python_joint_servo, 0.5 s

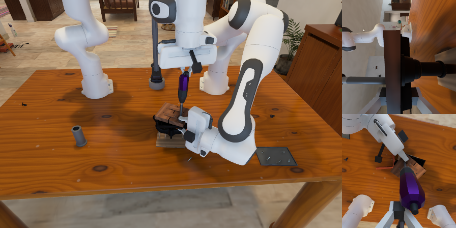R joints 30 14 20 102 -5 65 42, 469 109 329, 0 0 -100, 17 -98 0, 0. L joints -10 50 21 100 52 97 -56, 522 94 133, -64 -77 0, 0 0 -100, 34. Camera 1118 3 669, -78 6 -63, 7 100 1
right.servo_j([0.530, 0.240, 0.352, 1.781, -0.088, 1.134, 0.737])
right.gripper.move(0.000)
left.servo_j([-0.171, 0.874, 0.365, 1.749, 0.905, 1.696, -0.973])
left.gripper.move(0.034)

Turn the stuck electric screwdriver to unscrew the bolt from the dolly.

right.servo_j([0.520, 0.208, 0.352, 1.821, -0.076, 1.122, 0.724])
left.servo_j([-0.170, 0.869, 0.363, 1.756, 0.900, 1.688, -0.979])
left.gripper.move(0.000)
